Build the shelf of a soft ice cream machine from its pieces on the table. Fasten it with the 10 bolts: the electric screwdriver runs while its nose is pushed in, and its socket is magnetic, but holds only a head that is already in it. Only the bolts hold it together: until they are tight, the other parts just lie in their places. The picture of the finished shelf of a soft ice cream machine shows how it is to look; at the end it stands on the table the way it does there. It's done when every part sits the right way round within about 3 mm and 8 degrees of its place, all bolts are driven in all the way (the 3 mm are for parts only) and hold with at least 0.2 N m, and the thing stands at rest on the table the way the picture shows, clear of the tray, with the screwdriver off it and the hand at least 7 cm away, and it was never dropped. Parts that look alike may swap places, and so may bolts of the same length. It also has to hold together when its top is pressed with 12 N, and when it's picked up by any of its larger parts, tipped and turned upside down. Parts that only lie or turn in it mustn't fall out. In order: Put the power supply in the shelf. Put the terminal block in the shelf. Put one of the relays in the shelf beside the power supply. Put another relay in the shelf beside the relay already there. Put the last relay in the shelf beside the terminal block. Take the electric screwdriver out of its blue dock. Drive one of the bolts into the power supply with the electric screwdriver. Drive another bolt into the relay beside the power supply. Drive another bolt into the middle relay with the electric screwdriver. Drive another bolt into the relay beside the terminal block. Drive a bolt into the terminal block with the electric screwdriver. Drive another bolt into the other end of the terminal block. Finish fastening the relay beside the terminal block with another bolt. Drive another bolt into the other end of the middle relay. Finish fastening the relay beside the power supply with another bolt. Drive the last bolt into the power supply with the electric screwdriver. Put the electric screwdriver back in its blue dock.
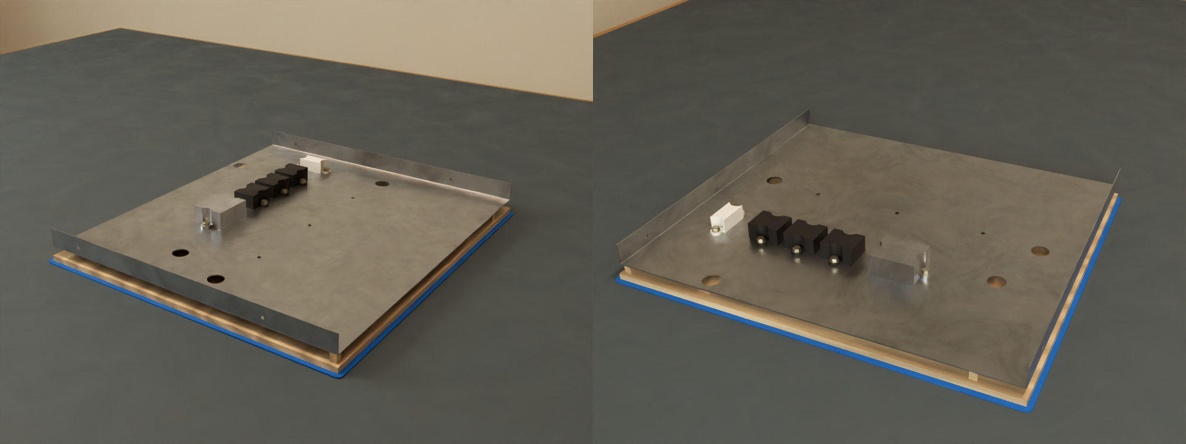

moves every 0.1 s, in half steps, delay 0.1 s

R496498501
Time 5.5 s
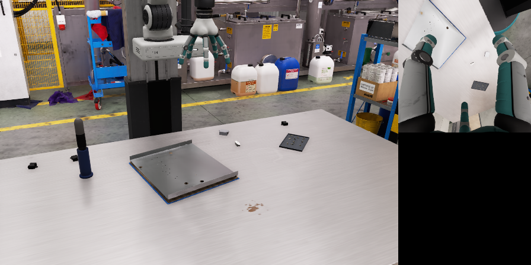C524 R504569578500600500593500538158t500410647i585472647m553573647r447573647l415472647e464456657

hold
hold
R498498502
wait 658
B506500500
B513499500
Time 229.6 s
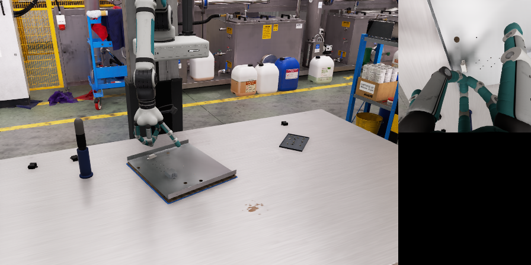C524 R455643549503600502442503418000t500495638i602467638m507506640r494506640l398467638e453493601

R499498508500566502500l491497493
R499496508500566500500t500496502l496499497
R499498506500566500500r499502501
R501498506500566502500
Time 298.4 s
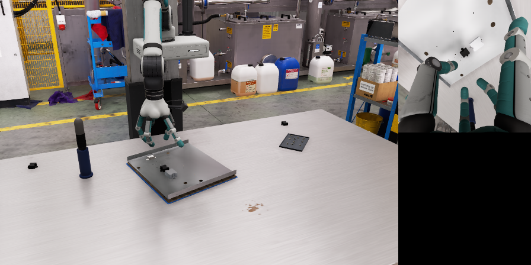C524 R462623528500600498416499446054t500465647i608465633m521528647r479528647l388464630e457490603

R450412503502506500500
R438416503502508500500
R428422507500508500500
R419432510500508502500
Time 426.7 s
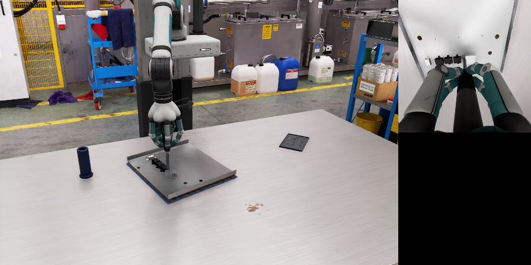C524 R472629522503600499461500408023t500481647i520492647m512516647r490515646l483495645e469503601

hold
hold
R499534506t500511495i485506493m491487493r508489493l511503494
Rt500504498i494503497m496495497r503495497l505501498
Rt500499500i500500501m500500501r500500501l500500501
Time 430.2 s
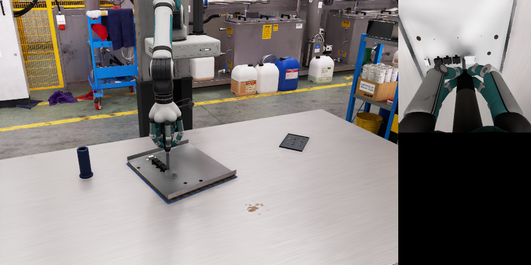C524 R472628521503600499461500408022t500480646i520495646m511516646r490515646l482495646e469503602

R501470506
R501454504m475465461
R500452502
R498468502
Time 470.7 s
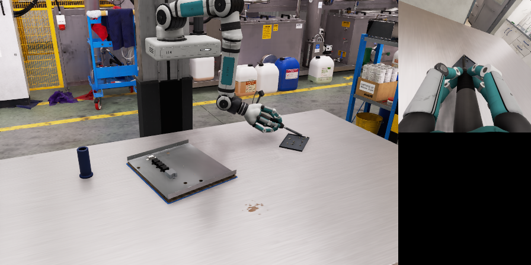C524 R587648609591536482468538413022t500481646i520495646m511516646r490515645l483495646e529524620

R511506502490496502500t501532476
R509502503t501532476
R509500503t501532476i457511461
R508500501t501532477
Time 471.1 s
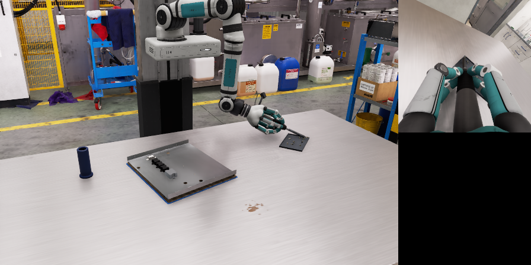C524 R589649608592536482469533411022t500481646i520495646m511516646r490515645l483495646e530525621

R506500501498498500500t501532477
R504500501496496503500t501532477
R502498502483490505500t501531477l540512464
R500498502469484508500t501531477
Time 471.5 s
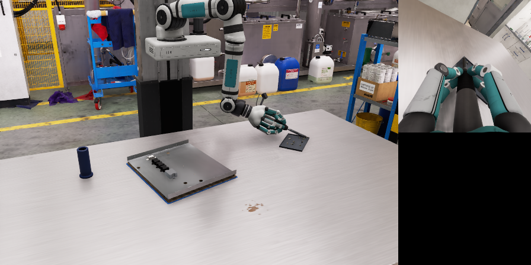C524 R591649608592535481470530410022t500481646i520495646m511516646r490515645l483495646e531526622

R500500500465482508500t501531477
R500500502471486507500t501531477
R498498502496496503500t501532477m475465461
R496496503520506498500t501532477
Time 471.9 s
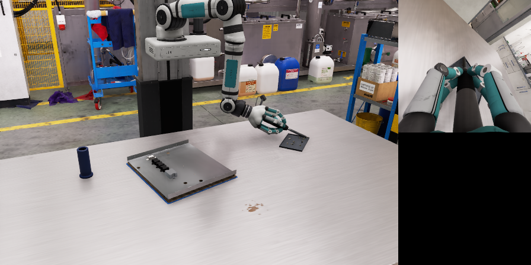C524 R591650608592535482477508403022t500481646i520495646m511516646r490515645l483495646e531526622

R492494501522506498500t501531477
R486490502512502500500t501531477
R478484504506500501500t502532477
R472482505t502532476r524466463l540512463
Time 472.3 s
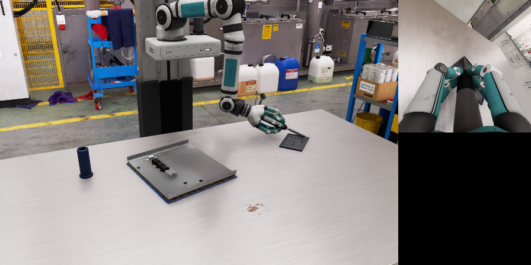C524 R589648608592536483474521406022t500481646i520495646m511516646r490515645l483495646e529524621

R472486505t502532476
R476488504t502532476
R486492502t502532476
Rt502532476
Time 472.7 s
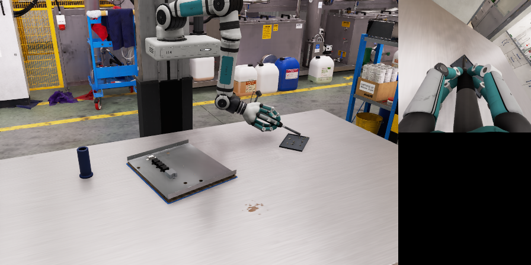C524 R584646609592536483474521406022t500481646i520495646m511516646r490515645l483495646e527522619

Rt502532477
Rt502532477
Rt502532476
R496496501t502532476
Rt502532477
Rt502532477
Rt502532476
Rt502532476
Rt502532476
Rt502532476
Rt502532476
Rt502532477
Rt502532477
Rt502532477
Rt502532477
Rt502532477
Rt502532477
Rt502532477r525467464
Rt502532477
Rt502532477
Rt502532477
Rt502532477
Rt502532477
Rt502532477m476464461
Rt502532477l539513464
Rt502532477
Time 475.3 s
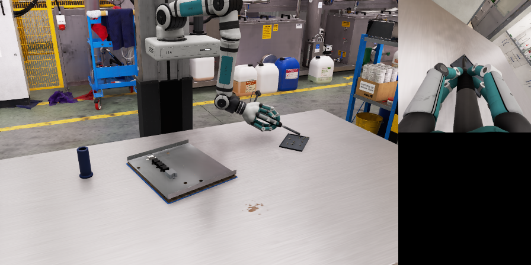C524 R584646609592536483474521406022t500481646i520495646m511516646r490515645l483495646e527522619

Rt502532477
Rt502532477
Rt502532477
Rt502532477
Rt502532477
Rt502532477
Rt502532477
Rt502532477
Rt502532477
Rt502532477
Rt502532477
Rt502532477
Rt502532477
Rt502532477
Rt502532477
Rt502532477
Rt502532477
Rt502532477
Rt502532477l540512464
Rt502532477
Rt502532477m475465461
Rt502532477
Rt502532477
Rt502532477
Rt502532477
Rt502532477
Rt502532477
Rt502532477
Rt502532477
Rt502532477
Rt502532477
R504500499506502499500t502532477
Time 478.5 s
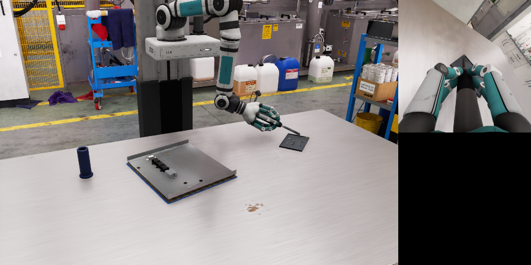C524 R584646609592536483474521406022t500481646i520495646m511516646r490515645l483495646e527522619

R512504498512506498500t502532477
R516508497518510497500t502532477
R516510497522510496500t502532477i457511460
R514508500516506497500t502532477
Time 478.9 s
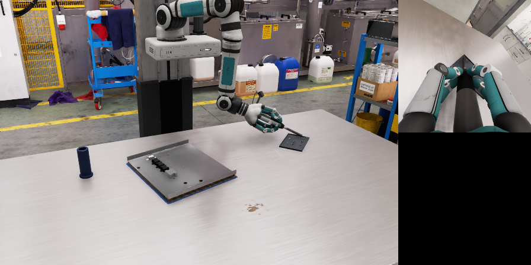C524 R587648608591536482470531410022t500481646i520495646m511516646r490515645l483495646e528523620

R513504504508504499500t502532477
R511500504t502532477
R508500501500500500500t502532477m475464461l539513464
R508500499496498501500t502532477
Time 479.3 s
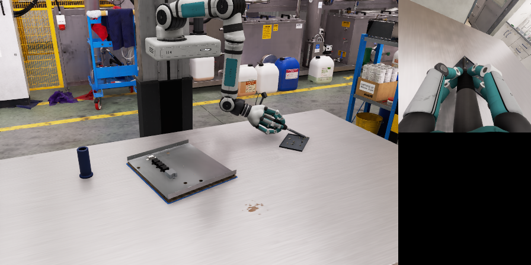C524 R590649608591536481468536413022t500481646i520495646m511516646r490515645l483495646e530525622

R506500497492494503500t502532477
R502500498479488506500t502532477l539512464
R502498500461482507500t502532477
R502498500451478509500t502532477
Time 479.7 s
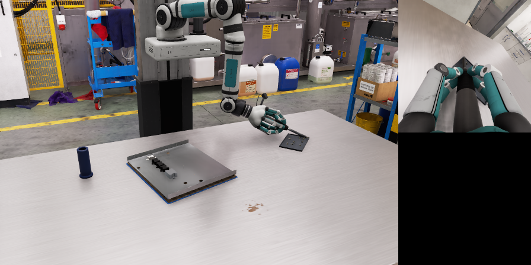C524 R591649607592535482474521406022t500481646i520495646m511516646r490515645l483495646e530526621

R502498502449476511500t502532477
R500498500451476511500t502531477
R500498500451476511500t502531477m475464460
R500498500449476511500t502531477
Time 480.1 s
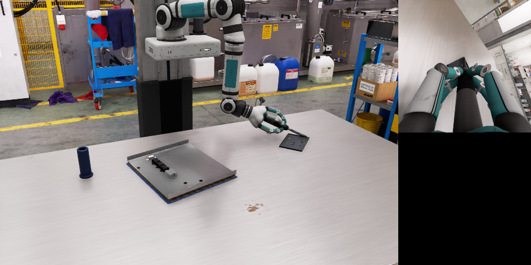C524 R591649607592535483487488402022t500481646i520495646m511516646r490515645l483495646e530526621

R500498502449476509500t502531477
R500498502449476509500t502531477
R500500502451476511500t502531477
R500500502471484507500t502531477
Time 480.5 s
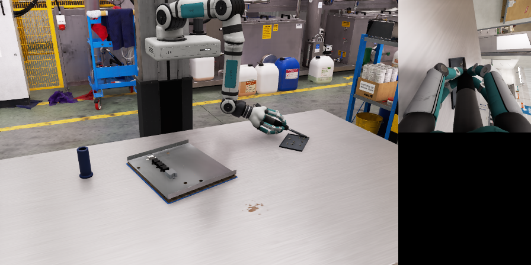C524 R591649607593535485506448415022t500481646i520495646m511516646r490515645l483495646e529526620

R500500502496496503500t502531477
R501500504522508498500t502531477
R501498504542516495500t502531477
R501498504552520495500t502531477r524466464
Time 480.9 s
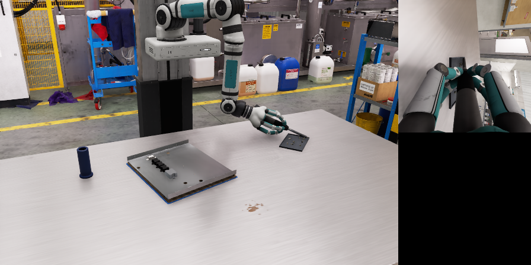C524 R591650607593534484501457410022t500481646i520495646m511516646r490515645l483495646e530526621

R502498502554520495500t502531477
R502500502554520493500t502531477
R503500504552520493500t502531477
R503500504552520493500t502531477
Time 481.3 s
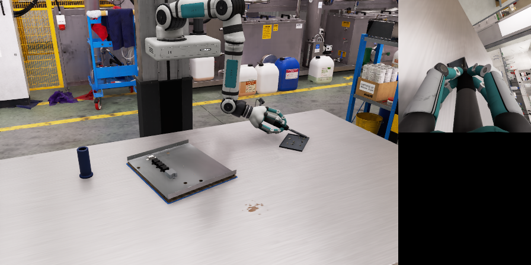C524 R591650607592535483484494401022t500481646i520495646m511516646r490515645l483495646e530526621

R502500502552520493500t502531477
R502500502550520493500t502531477
R500498502542516495500t502531477
R500498502516504499500t502532477
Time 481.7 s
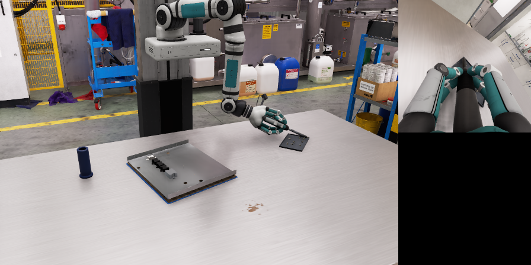C524 R591649608592535481471528409022t500481646i520495646m511516646r490515645l483495646e531526622

R498496500489492504500t502531477
R494494501481490505500t502531477
R490490500487492504500t502531477
R480486502492496503500t502532477
